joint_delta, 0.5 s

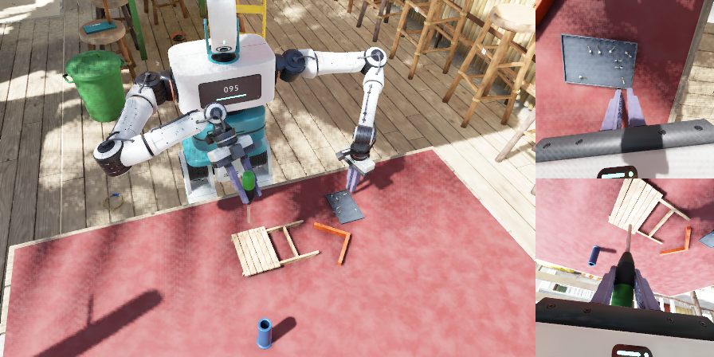R joints 86 30 -74 127 57 -92 72, 464 -31 289, 60 22 -77, -34 94 0, 35. L joints 53 87 -81 118 75 -67 139, 320 413 33, 0 0 -100, -97 -26 0, 11. Torso joints 371. Base. Camera 1231 -249 1186, -66 23 -72, 32 95 1

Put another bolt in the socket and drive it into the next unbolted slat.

R501500501501501499500465 L497464502508476486532500 B500500500
